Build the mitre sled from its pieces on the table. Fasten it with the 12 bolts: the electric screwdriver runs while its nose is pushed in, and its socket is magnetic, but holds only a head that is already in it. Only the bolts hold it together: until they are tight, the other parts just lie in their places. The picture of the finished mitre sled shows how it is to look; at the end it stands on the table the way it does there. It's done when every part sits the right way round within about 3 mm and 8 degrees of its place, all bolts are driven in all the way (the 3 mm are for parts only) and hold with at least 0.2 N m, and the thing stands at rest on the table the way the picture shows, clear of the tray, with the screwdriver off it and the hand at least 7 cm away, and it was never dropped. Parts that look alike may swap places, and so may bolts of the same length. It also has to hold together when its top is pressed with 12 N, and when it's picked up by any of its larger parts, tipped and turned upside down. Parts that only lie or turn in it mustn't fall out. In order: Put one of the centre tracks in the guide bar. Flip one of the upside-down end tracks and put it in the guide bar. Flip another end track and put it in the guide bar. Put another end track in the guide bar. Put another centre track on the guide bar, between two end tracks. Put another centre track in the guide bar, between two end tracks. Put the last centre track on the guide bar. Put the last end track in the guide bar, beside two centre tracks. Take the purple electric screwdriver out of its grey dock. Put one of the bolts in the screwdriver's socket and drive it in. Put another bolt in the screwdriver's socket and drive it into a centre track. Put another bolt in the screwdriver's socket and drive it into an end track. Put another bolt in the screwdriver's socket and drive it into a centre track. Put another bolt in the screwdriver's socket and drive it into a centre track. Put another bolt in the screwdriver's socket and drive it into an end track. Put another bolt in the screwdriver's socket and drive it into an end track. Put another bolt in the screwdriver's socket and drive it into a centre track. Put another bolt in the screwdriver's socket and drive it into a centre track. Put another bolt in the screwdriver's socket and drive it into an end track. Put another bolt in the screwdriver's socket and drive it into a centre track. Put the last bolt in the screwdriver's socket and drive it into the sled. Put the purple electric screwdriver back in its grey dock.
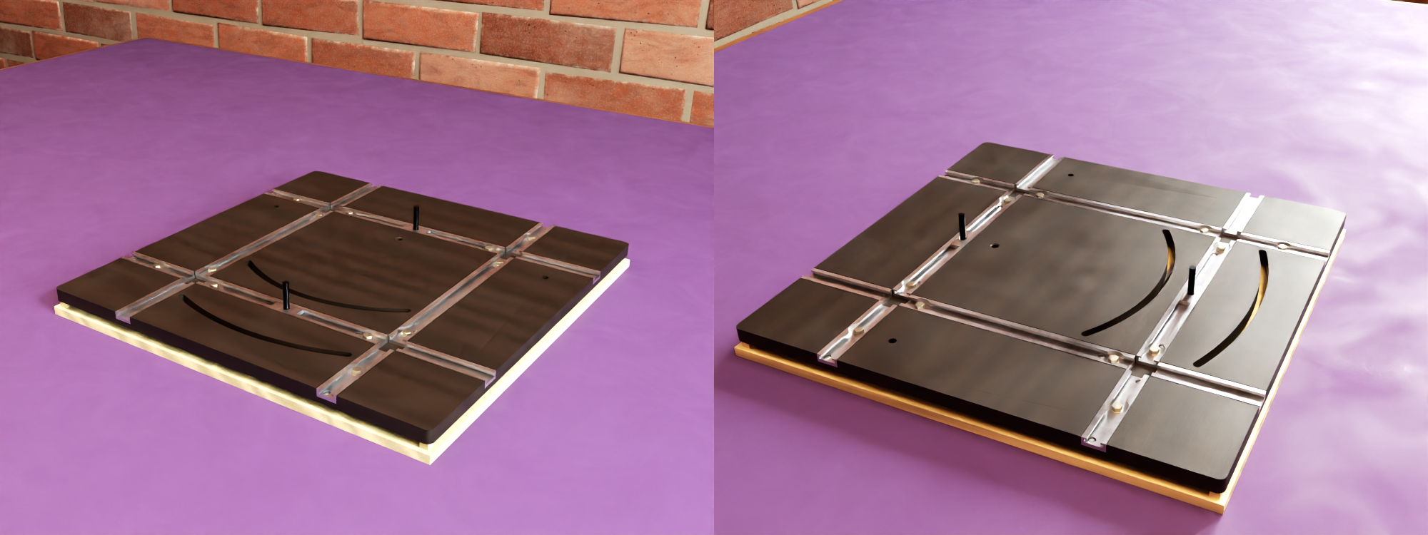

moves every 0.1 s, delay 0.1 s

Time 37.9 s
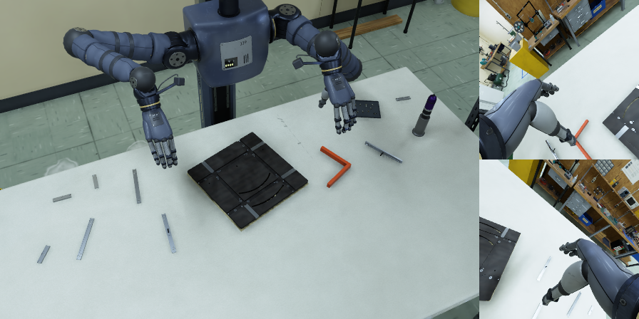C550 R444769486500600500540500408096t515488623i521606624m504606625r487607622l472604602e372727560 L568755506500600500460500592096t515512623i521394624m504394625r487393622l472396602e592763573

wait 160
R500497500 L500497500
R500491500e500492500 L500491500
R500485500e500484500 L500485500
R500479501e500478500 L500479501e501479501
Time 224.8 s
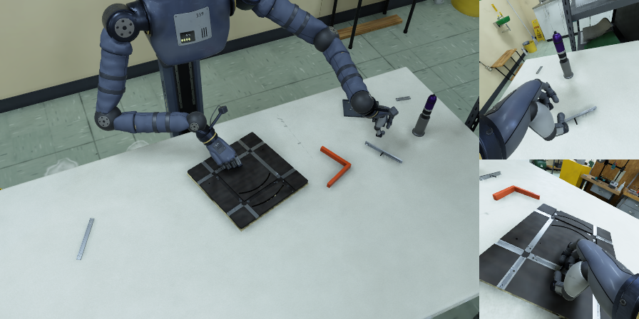C550 R493837529526594521564499423009t518530606i518564608m506543574r490540566l479539560e384795544 L630814546525595481437501422013t517473607i517433608m507457574r491460566l479461560e577761611

hold
hold
R500501500
R500496501t499500500
R500489501500500501500
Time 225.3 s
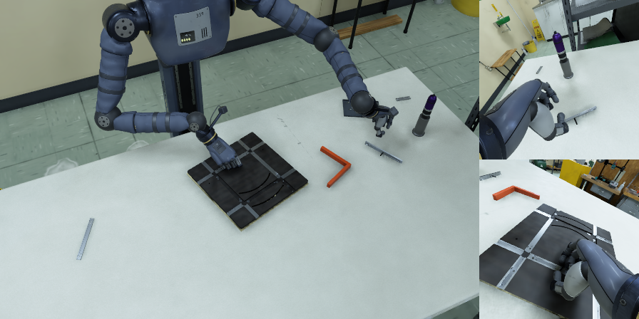C550 R493837529526594521564500423009t518530607i518564608m506543574r490540566l479539560e384795544 L630814546525595481437501422013t517473607i517433608m507457574r491460566l479461560e577761611

R500482502500500502500t499494500i499507500e503497492
R498481506500500506500t498486501i498515500
R497485510499499511500t497484509i497522513
R497490514498498515500t498482516i498521517
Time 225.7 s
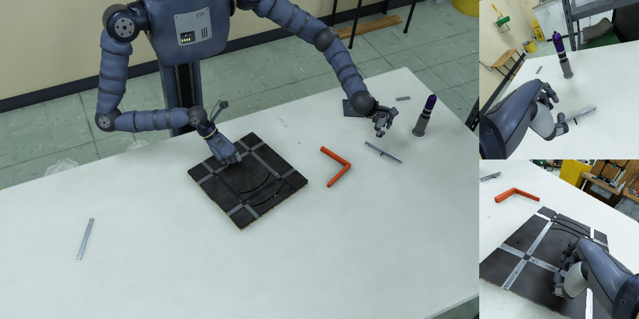C550 R492830531520596521564503423023t516521607i516574609m506543574r490540566l479539560e388794541 L630814546525595481437501422013t517473607i517433608m506457574r491460566l479461560e577761611

R496493516498498517500t502484515
R496494516498498517500
R496495513498498516500t501495503i501501501
R496496509498499512500t500498501
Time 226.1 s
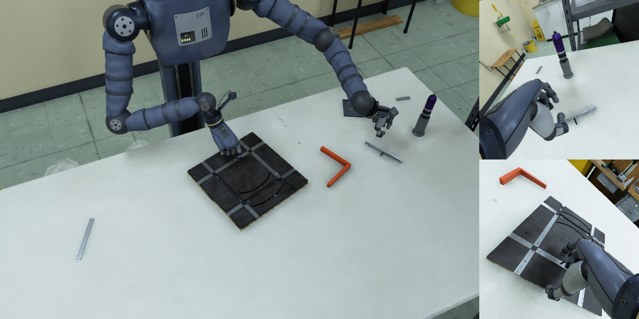C550 R490827537496598517564516425051t517502624i515592625m506543574r490540566l479539560e399795540 L630814546525595481437501422013t517473607i517433608m506457574r491460566l479461560e577761611

R497498505499500507500
R499501503t499499500
R500504501
R500507501
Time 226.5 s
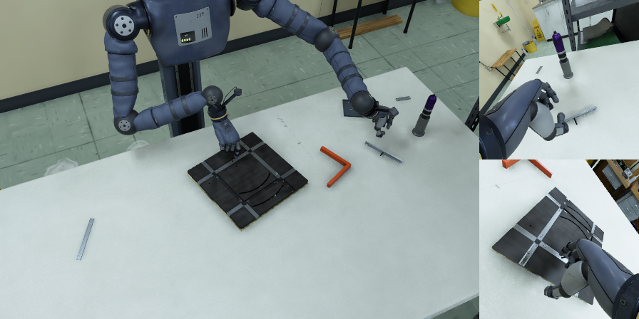C550 R489827539487598516562521425052t516501625i515592625m506543574r490540566l479539560e401795540 L630814546525595481437501422013t517473607i517433608m506457574r491460566l479461560e577761611

R499509501t499500500
R499508500
R500506500
R501504501
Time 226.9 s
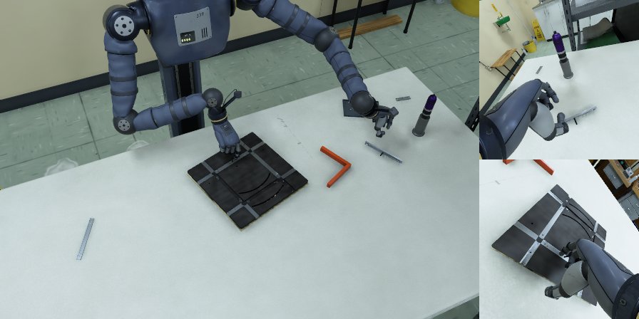C550 R488830539487598516562521425052t515501625i515592625m506543574r490540566l479539560e400795541 L630814546525595481437501422013t517473607i517433608m506457574r491460566l479461560e577761611

R501503501
hold
R500502500
hold
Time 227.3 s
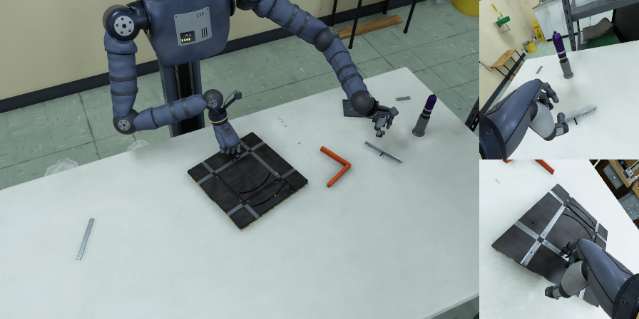C550 R489831539487598516562520425052t515501625i515592625m506543574r490540566l479539560e401796541 L630814546525595481437501422013t517473607i517433608m507457574r491460566l479461560e577761611

hold
hold
hold
hold
hold
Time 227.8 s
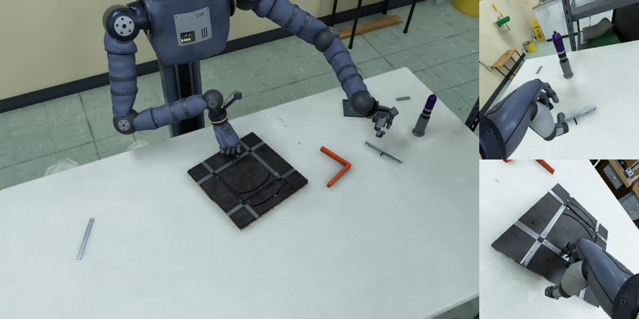C550 R489831539487598516562520425052t515501625i515592625m506543574r490540566l479539560e400796541 L630814546525595481437501422013t517473607i517433608m507457574r491460566l479461560e577761611

hold
hold
hold
hold
hold
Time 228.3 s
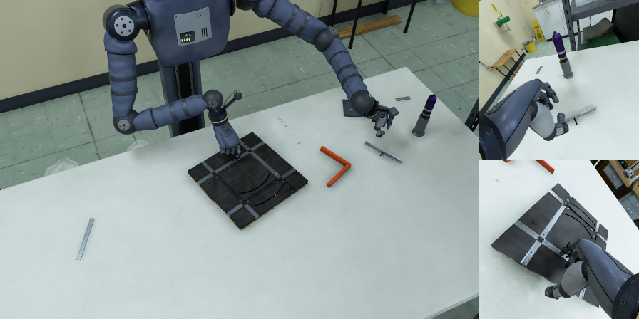C550 R489831539487598516562521425052t515501625i515592625m506543574r490540566l479539560e400796541 L630814546525595481437501422013t517473607i517433608m507457574r491460566l479461560e577761611

hold
hold
hold
hold
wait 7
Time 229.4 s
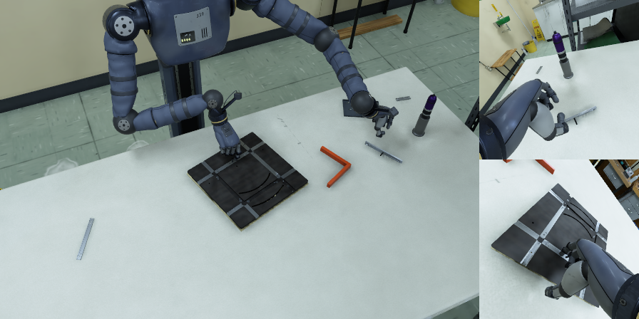C550 R489831539487598516562521425052t515501625i515592625m506543574r490540566l479539560e400796541 L630814546525595481437501422013t517473607i517433608m507457574r491460566l479461560e577761611

hold
hold
hold
hold
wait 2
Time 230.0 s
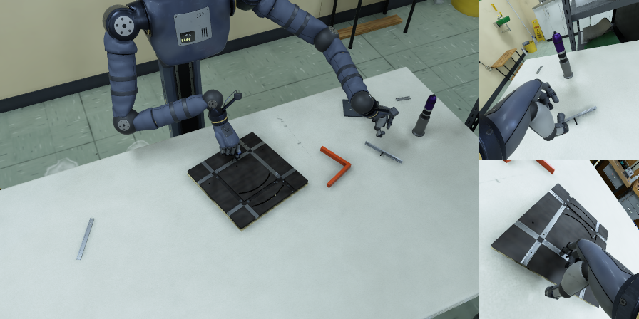C550 R489831539487598516562521425052t515501625i515592625m506543574r490540566l479539560e400796541 L630814546525595481437501422013t517473607i517433608m507457574r491460566l479461560e577761611

hold
hold
hold
hold
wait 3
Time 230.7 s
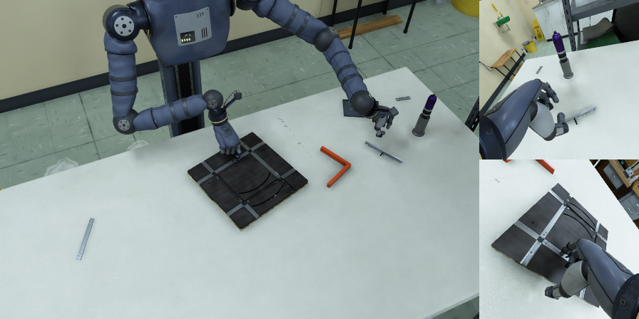C550 R489831539487598516562521425052t515501625i515592625m506543574r490540566l479539560e400796541 L630814546525595481437501422013t517473607i517433608m507457574r491460566l479461560e577761611

hold
R500499500
R500497500
R498493499t500503499i499493493
R495487496500502500500t500508493i500487483
R489485492500507499500t500511485i501487483e493497495
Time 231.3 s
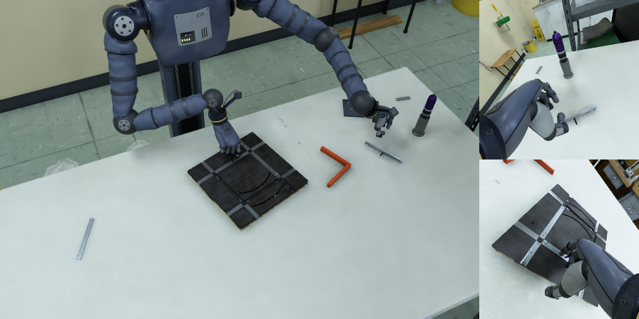C550 R488829539487598516562521424047t515503624i515587622m506543574r490540566l479539560e400795540 L630814546525595481437501422013t517473607i517433608m506457574r491460566l479461560e577761611

R481487487500512498500t501511483i502490489
R474492482500515498500t501510488i501490497
R471497480500516497500t501512495i501490500
R470500479500517497500t501510498i500495500
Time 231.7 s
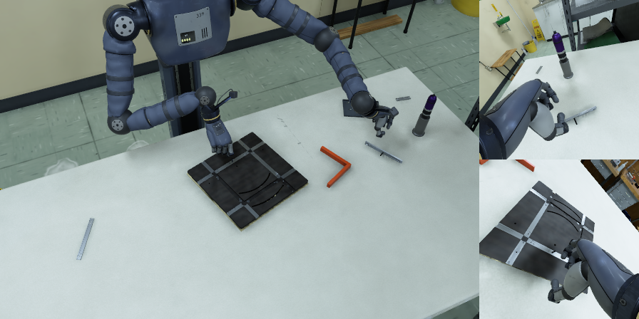C550 R480824533493598518548519414026t516517607i517572608m506543574r490540566l479539560e391794541 L630814546525595481437501422013t517473607i517433608m506457574r491460566l479461560e577761611

R468500477499518498500t500503499i500496500
R466500477499519498500
R466500477499519497500t500499500e471493504
R467499477499518497500t501503500
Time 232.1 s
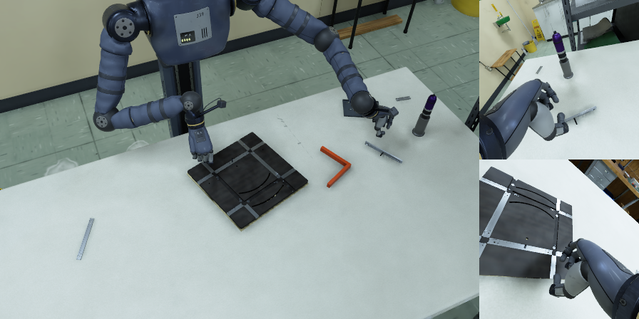C550 R466825523502598518523517404017t516523606i517567608m506543574r490540566l479539560e378792543 L630814546525595481437501422013t517473607i517433608m506457574r491460566l479461560e577761611

R468498477499518498500
R469499478498518498500t500501500i500499500
R469500479498518498500t500502499i501496498m500500498r500500499l500500499
R469500480498518498500t500505498i501494497m500500497r500500497l501500497
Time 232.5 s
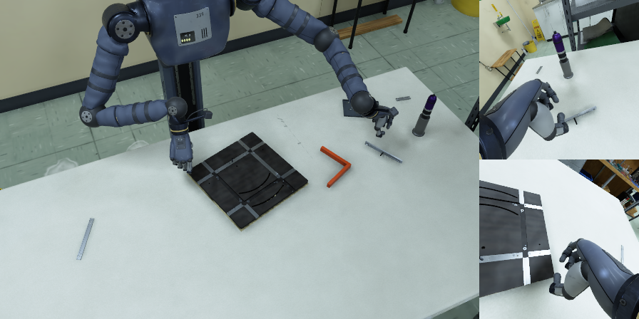C550 R452824513511598514497514401014t517526606i517566608m506543574r490540566l479539560e368790546 L630814546525595481437501422013t517473607i517433608m506457574r491460566l479461560e577761611

R469500480498518499500t500502500i500501500m500500501r500500501l501500500
R470500479498518499500t500500501m500500502r500500501l500500501e485493504
R469500479498518499500
R469501479497518499500
